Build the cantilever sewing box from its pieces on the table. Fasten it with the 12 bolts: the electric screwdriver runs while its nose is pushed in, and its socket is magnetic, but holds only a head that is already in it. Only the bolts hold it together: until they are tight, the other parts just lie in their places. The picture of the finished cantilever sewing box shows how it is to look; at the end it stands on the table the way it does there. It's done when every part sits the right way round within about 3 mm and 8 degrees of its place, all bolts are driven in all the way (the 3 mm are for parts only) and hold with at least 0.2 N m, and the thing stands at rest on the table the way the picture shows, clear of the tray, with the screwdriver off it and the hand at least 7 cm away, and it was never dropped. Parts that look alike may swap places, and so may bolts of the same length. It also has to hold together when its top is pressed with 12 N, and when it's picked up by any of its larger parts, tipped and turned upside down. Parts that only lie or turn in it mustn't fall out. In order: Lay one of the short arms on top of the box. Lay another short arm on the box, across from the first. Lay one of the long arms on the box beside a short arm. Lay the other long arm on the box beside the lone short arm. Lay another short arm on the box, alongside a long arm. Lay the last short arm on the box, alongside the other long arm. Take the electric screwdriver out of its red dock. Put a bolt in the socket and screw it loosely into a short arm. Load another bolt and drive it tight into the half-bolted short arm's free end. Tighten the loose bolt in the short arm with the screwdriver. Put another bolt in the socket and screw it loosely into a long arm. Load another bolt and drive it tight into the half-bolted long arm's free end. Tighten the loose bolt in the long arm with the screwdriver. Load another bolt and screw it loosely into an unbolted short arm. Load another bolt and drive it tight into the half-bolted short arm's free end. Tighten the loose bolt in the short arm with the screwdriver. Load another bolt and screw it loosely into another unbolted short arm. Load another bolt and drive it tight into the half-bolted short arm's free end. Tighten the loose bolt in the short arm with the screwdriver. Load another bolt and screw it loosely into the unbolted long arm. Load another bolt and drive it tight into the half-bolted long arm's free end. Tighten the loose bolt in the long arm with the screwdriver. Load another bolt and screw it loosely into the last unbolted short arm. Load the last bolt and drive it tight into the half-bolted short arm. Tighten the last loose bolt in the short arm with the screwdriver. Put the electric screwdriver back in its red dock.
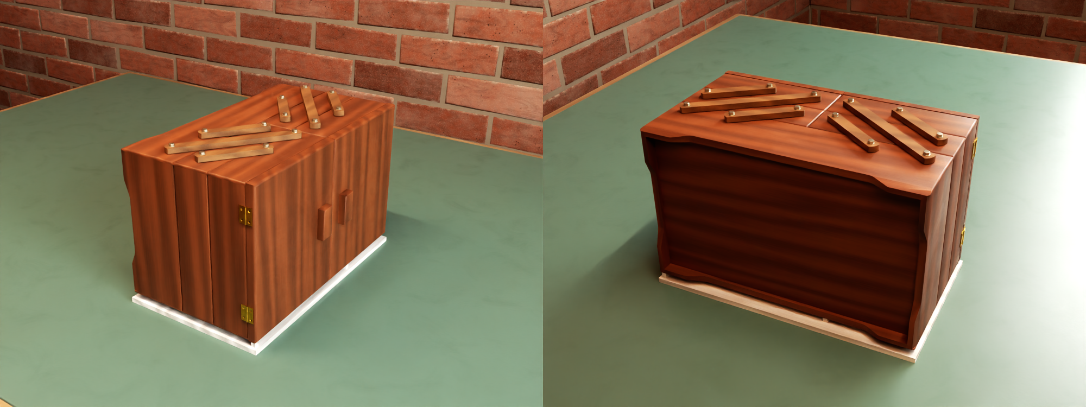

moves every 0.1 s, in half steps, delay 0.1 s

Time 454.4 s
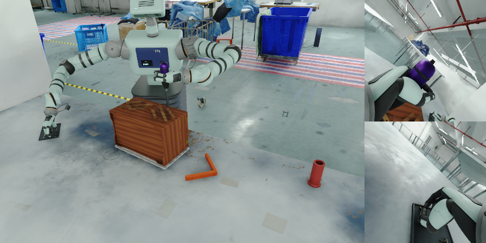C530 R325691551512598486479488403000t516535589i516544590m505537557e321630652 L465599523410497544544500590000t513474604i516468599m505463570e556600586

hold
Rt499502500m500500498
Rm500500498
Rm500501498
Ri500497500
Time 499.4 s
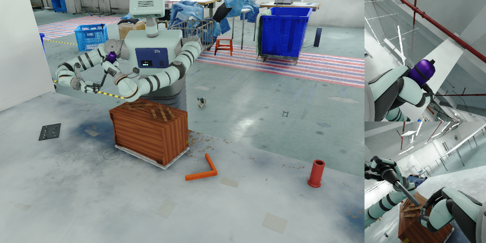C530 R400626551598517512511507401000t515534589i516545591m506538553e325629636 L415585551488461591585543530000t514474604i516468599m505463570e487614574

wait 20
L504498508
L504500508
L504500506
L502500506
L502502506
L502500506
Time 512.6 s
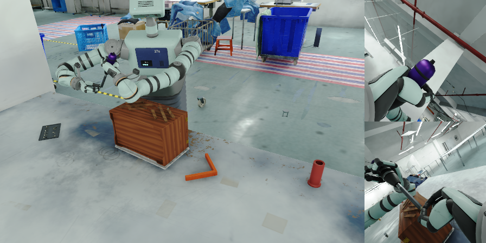C530 R399626551598517512511507401000t515534589i516545591m506538553e325629636 L414587552488461591585543530000t514474604i516468599m505463570e487615575

L503494510
L501492512
L501492514
L501492514
R504494502 L501492510
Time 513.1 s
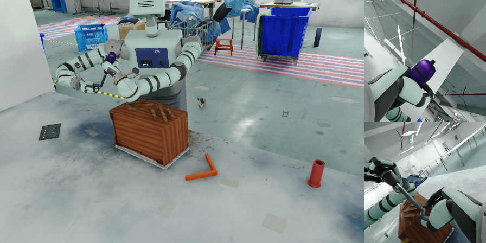C530 R400626551598517512511507401000t515534589i516545591m506538553e325629636 L414586553488461591585543530000t514474604i516468599m505463570e489615574

hold
hold
hold
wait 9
L495494514494498494500
L483492525483494487500
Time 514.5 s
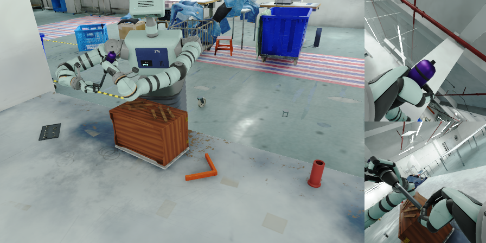C530 R400625551598517512511507401000t515534589i516545591m506538553e325629636 L413586554486463592586542530000t514474604i516468599m505463570e489614574

L480492531479494483500
L480492531479494481500
Rt502510494 L487494521485494487500
hold
hold
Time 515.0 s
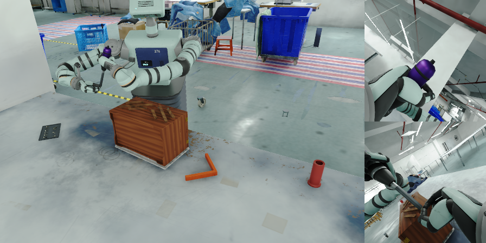C530 R400625551598517512511506401000t515534589i516545591m506538553e325629636 L407585560478479595589535528000t514474604i516468599m505463570e493609572

R502496502 L504496504
hold
hold
L498494504504488500500
L492492498514466497500
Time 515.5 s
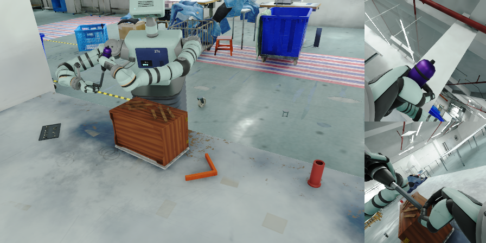C530 R399625551598517512511506401000t515534589i516545591m506538553e325629636 L407585560474478594588535532000t514474604i516468599m505463570e495610572

L490490495520450497500
L492490492522444497500
L489492491524442497500
L489492491524442497500
L494494492518456497500t505471483i505520487
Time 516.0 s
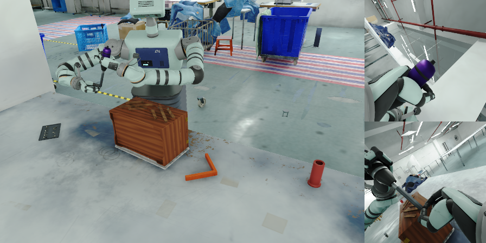C530 R400625551598517512511507401000t515534589i516545591m506538553e325629636 L402584555432463563561520577000t514474604i516468599m505463569e511623573

L500494498508478500500t505470481i505521486
Li505522485
Lt507472483i505521485
L504496502500500500500
hold
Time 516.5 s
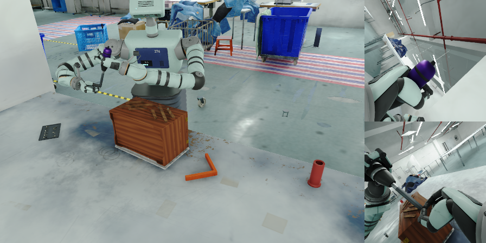C530 R399625551598517512511507401000t515534589i516545591m506538553e325629636 L402584554426461555553517583000t509466598i516468601m505464569e511628574

hold
Lt510478488
hold
Rt501506497i501495497
Rt500501500i500499500
Rt500499500i500501500 Lt511478487
Rt500498500i500502500
Rt500497500i500503500
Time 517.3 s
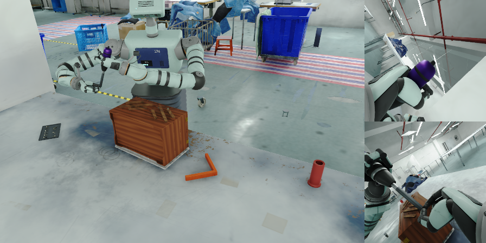C530 R400625551598517512511507401000t515534590i516546591m506538553e325629636 L402584554426461555553516583000t509466598i516468601m505464569e511628574

Rt500496500i499503500
Rt500496500i499504500
Ri499504500 Lt512478487
Ri500502500
Rt500499500m500499503
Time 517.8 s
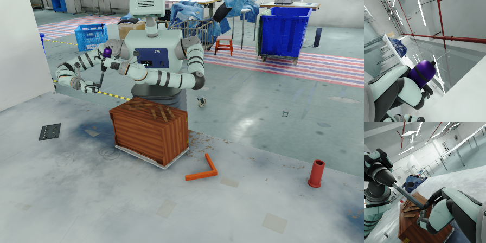C530 R400625551598517512511507401003t515529589i515551591m506538553e325629636 L402584554426461555553517583000t509466598i516469601m505464569e511628574

Rt500498501m500499506
Ri500500501m500498506
Rm499500506
Rm499500504
Lt513478487
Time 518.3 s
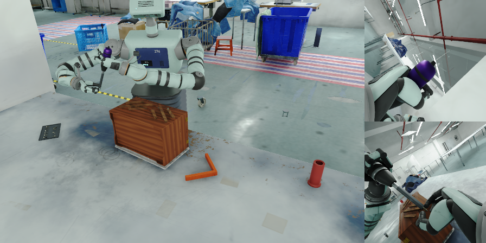C530 R400625551598517512511507401004t515528590i515551592m505536560e325629636 L402584554426461555553517583000t509466598i516469600m505464569e511628574

Rm500500502 Li505521484
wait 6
Li505521484
Lt514478488
hold
hold
hold
R498496502 L504492504
R492496498500500502500 L506486502500500498500
R491492490498502506500 L514476497500496498500
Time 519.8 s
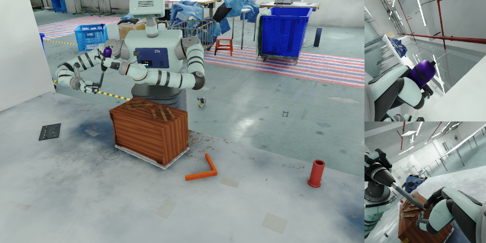C530 R398625551598518512511507401004t515527590i515552592m505536562e325629636 L402583554426461555553517583000t510466598i516469600m505464569e511627574

R499490480495504510500 L526468493500490496500i505522483
R522488465491504519500 L545468482502484494500
R548488455489504527500 L560472469504478492500
R564490453490506529500 L572480458503474490500t514478488
R570490454488508531500 L576486454501472488500
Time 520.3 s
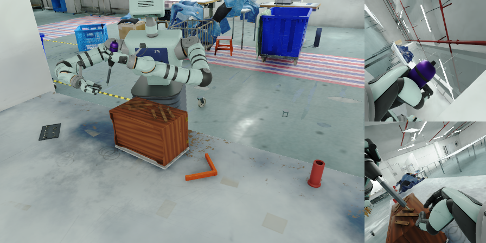C530 R406624540593536507507501400004t515527590i515552592m505536562e329622625 L414577546415465540539511591000t510466598i516469600m505464569e524623574

R570488458488508531500 L574490452501470488500
R570488462488508529500 L572494452503470490500
R572490460488508529500 L569500450503472490500e545500516
R576492458488508531500 L569504448503472490500t515479488
R580494456488508531500 L571508448503472488500
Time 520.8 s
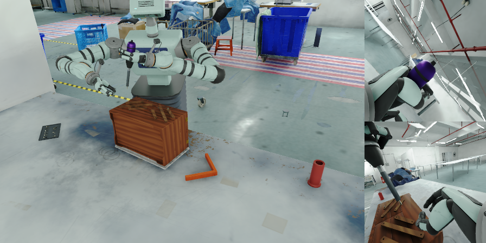C530 R425624527579561496502491400004t515527590i515552592m505536562e340610608 L434577530405474514513505599000t510466598i516469600m505464569e538622578

R580496454486508531500 L571508450503472488500
R580496458486508533500 L569508450503472490500e535488516
R580496462486508533500 L567512450503472490500
R580494462486508531500 L566514452503474490500i505522482
R580496458486508531500 L563520450503474490500
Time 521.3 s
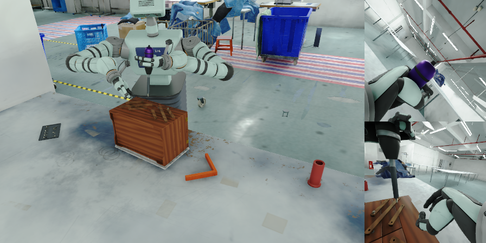C530 R445625514558580483501479402004t515527590i515552592m505536562e363605592 L454582515402483488487502599000t510466598i516469600m505464569e548620583

R580496460488508531500 L561522449503472488500
R574498466488508529500 L557524449503474490500i505522483e512498505
R557498477489506521500 L554528453503476490500
R535496486493504512500 L544532462501478490500
R514494495496502506500 L529530474502482492500i505523482e488534503
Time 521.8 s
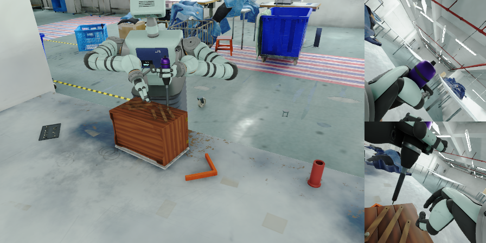C530 R462625504538589473501471404004t515527590i515552592m505536562e386601586 L470591500407492465465501594000t510466598i516469600m505464569e552622585

L515530485502488494500
L506520494502492496500
R498498504 L500510500i506523481
hold
L498498504500500500500
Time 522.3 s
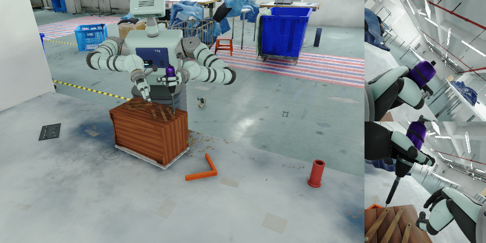C530 R462625504537589473501470405004t515527590i515552592m505536562e388601586 L473597497409495459459501591000t510467598i516470600m505464569e551627586

Li505522482
hold
hold
hold
hold
hold
hold
Lt515479489
hold
hold
hold
hold
Li505522482
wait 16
Li505522482
hold
hold
hold
hold
hold
hold
hold
hold
hold
hold
hold
hold
hold
hold
Li505522482
hold
hold
hold
hold
hold
hold
hold
Lt516479489i506523481
hold
hold
hold
hold
hold
hold
hold
Li506522482
L496496504
L492498504
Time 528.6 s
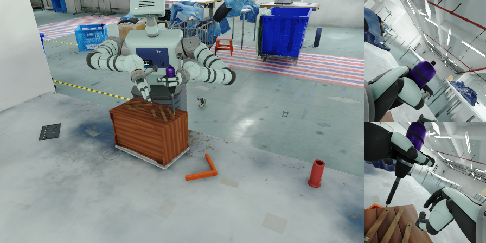C530 R462625504537589473501470405004t515527590i515552592m505536562e388601586 L473597497409495459459501591000t510467599i516470600m505464569e550628586

L490502505
L494502504
L498500504
L498500504
hold
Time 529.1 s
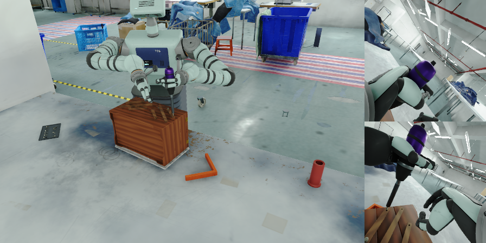C530 R462625504537589473501470405004t515527590i515552592m505536562e388601586 L472599497409495459459501591000t510467599i516470600m505464569e550630586

L496498504
L498500504
L498498504
hold
hold
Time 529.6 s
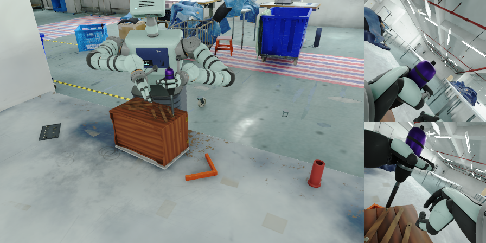C530 R462625504537589473501470405004t515527590i515552592m505536562e388601586 L472599497409495459459501591000t510467599i516470600m505464569e550630587

hold
hold
hold
Li505522482
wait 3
Li506523481
hold
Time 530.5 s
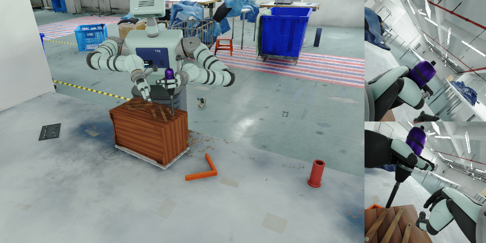C530 R462625504537589473501470405004t515527590i515552592m505536562e388601586 L472599497409495459459501591000t510467599i516470600m505464569e550630587

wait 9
Li506522482
hold
L496496502
hold
L498496504
hold
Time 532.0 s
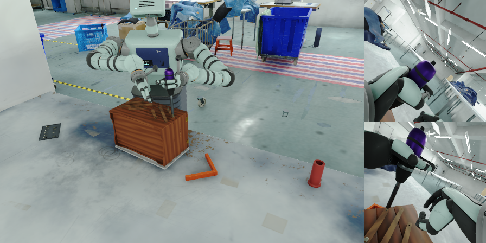C530 R462625504537589473501470405004t515527590i515552592m505536562e388601586 L472600497409495459459501591000t510467599i516470600m505464569e549630587

hold
hold
hold
hold
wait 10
L498498504i505522482
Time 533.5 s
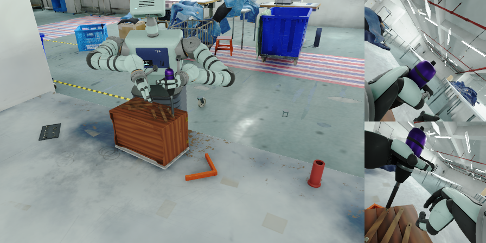C530 R462625504537589473501470405004t515527590i515552592m505536562e388601586 L472600497409495459459501591000t510467599i516470600m505464569e549630587

hold
hold
hold
hold
Li506523481
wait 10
Li506522482
hold
hold
hold
hold
hold
hold
hold
L498490502
L498488504
hold
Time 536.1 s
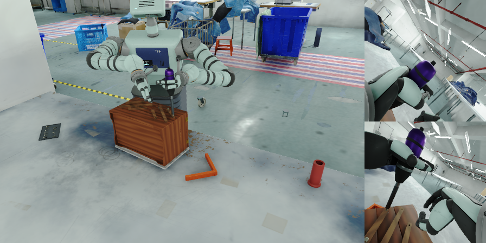C530 R462625504537589473501470405004t515527590i515552592m505536562e388601586 L472599497409495459459501591000t510467599i516470600m505464569e549630587

L498494504
hold
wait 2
L498498502
L498500502
hold
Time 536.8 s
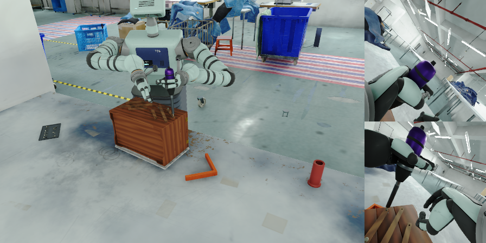C530 R462625504537589473501470405004t515527590i515552592m505536562e388601586 L472599497409495459459501591000t510467599i516470600m505464569e549630587

L496498504
Li505522482
hold
hold
hold
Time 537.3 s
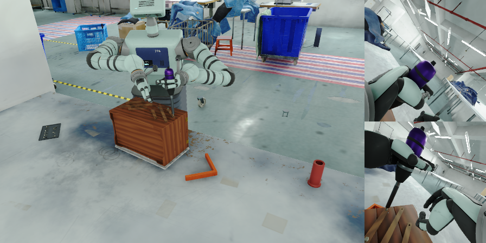C530 R462625504537589473501470405004t515527590i515552592m505536562e388601586 L472600497409495459459501591000t510467599i516470600m505464569e549630587

hold
Li506523481
hold
hold
hold
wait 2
